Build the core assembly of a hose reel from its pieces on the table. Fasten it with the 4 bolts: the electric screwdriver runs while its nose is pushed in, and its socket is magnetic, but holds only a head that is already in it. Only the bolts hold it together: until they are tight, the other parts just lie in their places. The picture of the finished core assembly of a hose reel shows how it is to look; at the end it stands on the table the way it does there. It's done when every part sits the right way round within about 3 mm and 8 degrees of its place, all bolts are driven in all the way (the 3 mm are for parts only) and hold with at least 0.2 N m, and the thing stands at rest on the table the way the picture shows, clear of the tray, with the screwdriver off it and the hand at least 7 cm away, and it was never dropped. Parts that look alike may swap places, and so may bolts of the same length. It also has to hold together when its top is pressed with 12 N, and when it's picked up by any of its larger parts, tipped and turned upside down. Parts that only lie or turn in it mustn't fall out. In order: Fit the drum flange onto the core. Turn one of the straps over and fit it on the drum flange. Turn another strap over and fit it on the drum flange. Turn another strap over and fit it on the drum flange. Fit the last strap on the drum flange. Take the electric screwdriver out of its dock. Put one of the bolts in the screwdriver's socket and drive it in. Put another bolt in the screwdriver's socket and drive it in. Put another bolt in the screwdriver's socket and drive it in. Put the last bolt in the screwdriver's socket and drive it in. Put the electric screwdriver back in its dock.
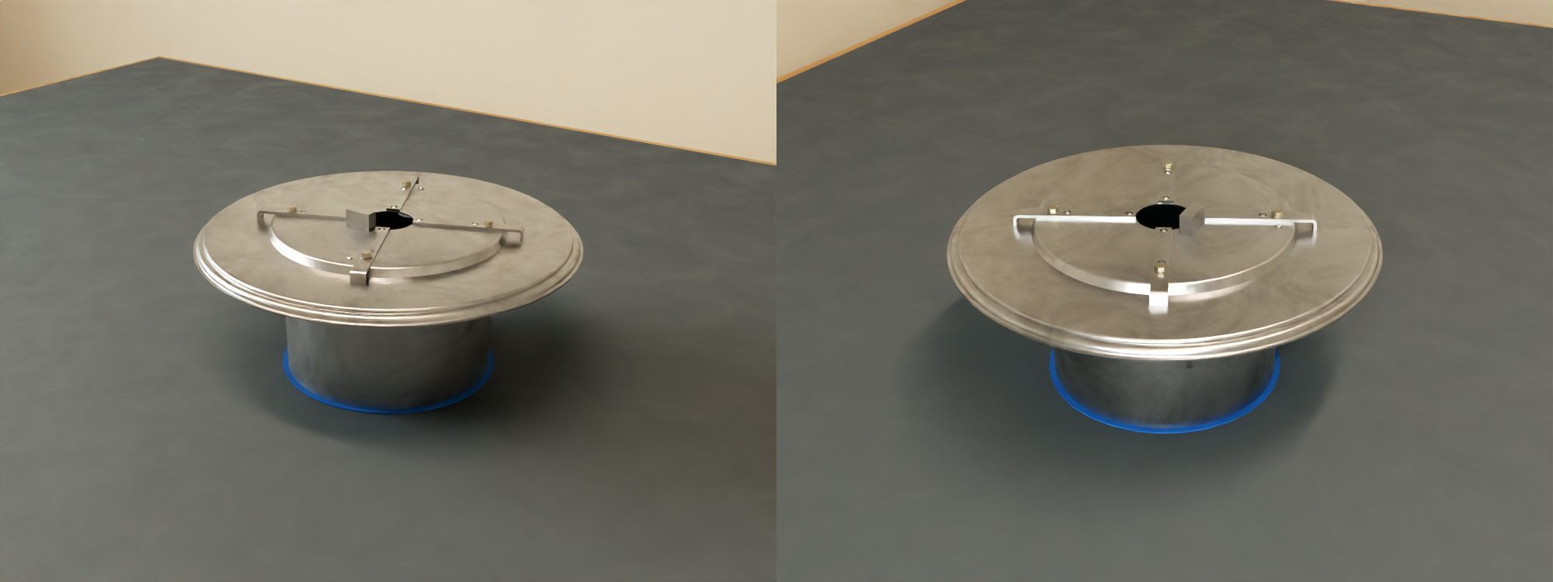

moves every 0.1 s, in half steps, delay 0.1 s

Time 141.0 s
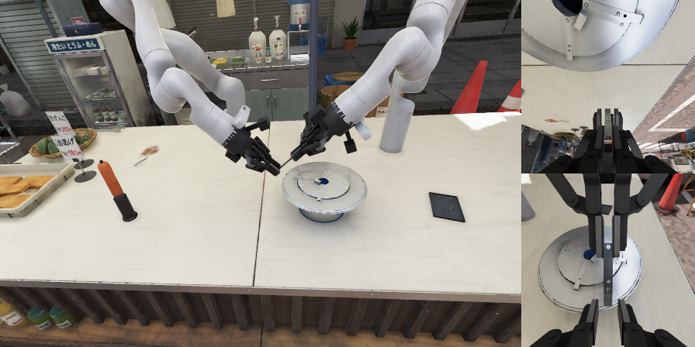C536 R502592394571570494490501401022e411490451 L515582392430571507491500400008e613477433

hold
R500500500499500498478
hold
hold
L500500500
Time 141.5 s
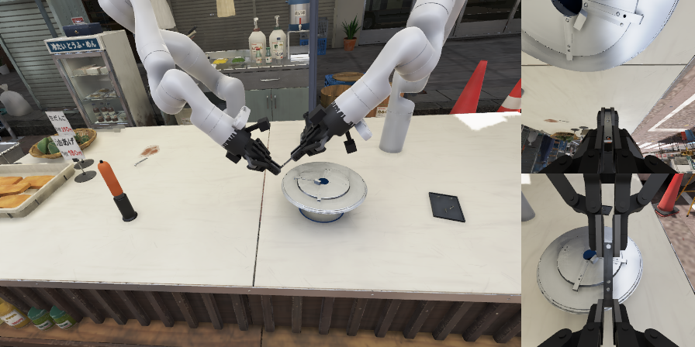C536 R502593394572570493490501401009e410490451 L515582392430571507491500400008e613477433

hold
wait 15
L500500500500500500514
hold
hold
hold
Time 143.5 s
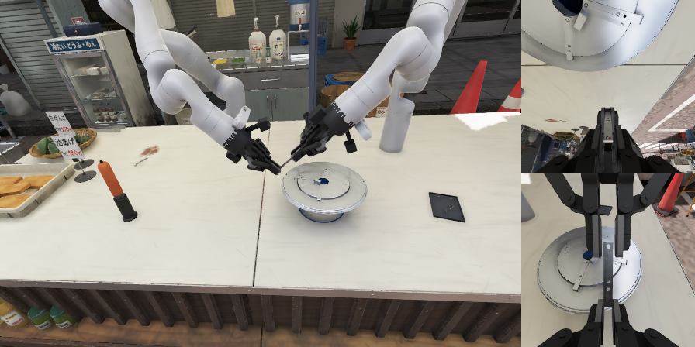C536 R502593394572570493490501401008e410490451 L515582392430571507491500400024e613477433

hold
L506494499
L515484498
L529470495
L544458496
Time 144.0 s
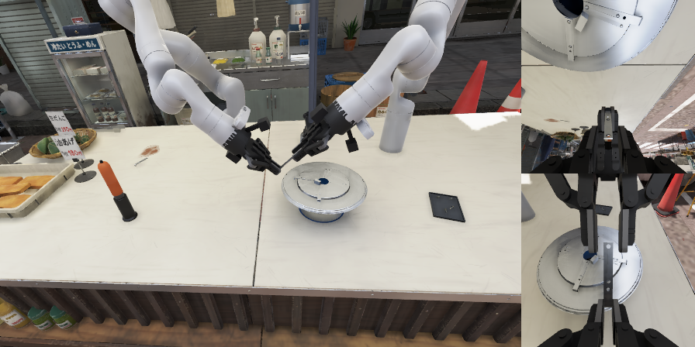C536 R502593394572570493490501401008e410490451 L517580392430571507491500400023e614476434

L560450496
R501500502503502501500 L571450496499502498500
R511500508507510505500 L582470499497504495500
R522502515515518510500 L589492503494506490500
R533504523525528516500e601438512 L587518504494510485500
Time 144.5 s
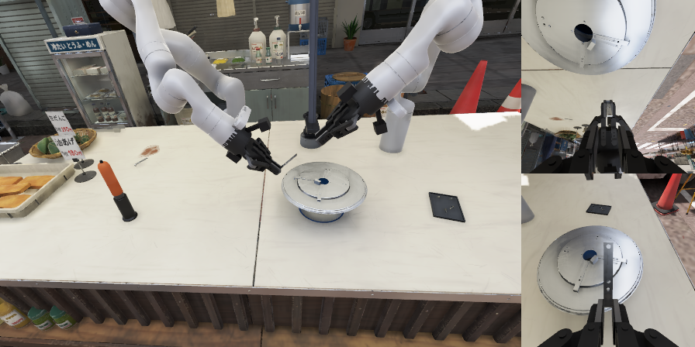C536 R503593394571570493487504401008e412489451 L533569391431572506490499401023e622471444

R537504525531536519500e636426517 L582534502490512483500
R541502528531536519500e639434523 L573540503490512483500
R535502522524534518500e618452525 L558532504492510486500
R532502521521532516500e600464526 L549530505495508487500
R532502521521530516500e593472526 L547528501495508487492
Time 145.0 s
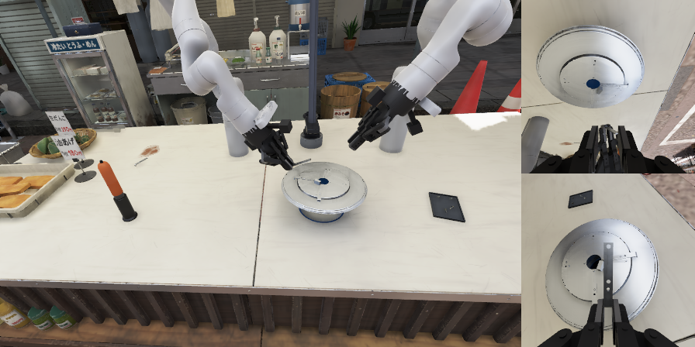C536 R513594400557582494457524413008e441474455 L554576392442581506480493402023e625469448

R531502519518528515500e583480525 L545526502495508487500
R529502518515528514500e574484525 L541524504494506490500
R527502519514528513500e567488524 L538522506494506490500
R527502519514528513500 L539522503496506489500
R528502517514526513500e559494519 L539522503496508489500
